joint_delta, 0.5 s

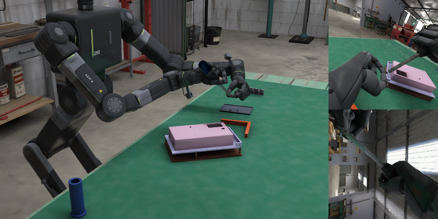R joints 40 -7 -66 81 -69 -63 27, 562 109 255, 89 -44 -10, 41 71 57, 0, tips 16 49 122, 23 58 124, 6 52 124, -10 38 75, -22 36 73. L joints 38 27 -4 59 95 -79 -19, 557 230 148, -21 -83 -52, -92 34 -18, 0, tips 18 -39 106, 19 -51 108, 6 -45 63, -10 -43 56, -22 -41 51. Torso joints 310. Base. Camera 1086 -1271 719, -46 81 -37, 87 49 -1

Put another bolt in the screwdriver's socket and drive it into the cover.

R500499502502504500496501t499509496i499496499m500496498r500503492l501503487 L493501501516500502510500t502484489i503513491m500500500r500500500l500500500 B500500500
